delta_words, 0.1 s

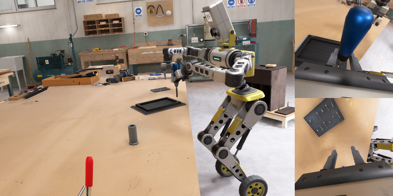R 139 397 2056, -1 100 0, 100 1 8, 45. L 162 345 1684, -41 53 74, 87 0 49, 34. Base. Camera 521, -2 26 97, 100 8 0

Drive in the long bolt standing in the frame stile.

R right 0 L down 2 tipaway 0 close 10 B500500500
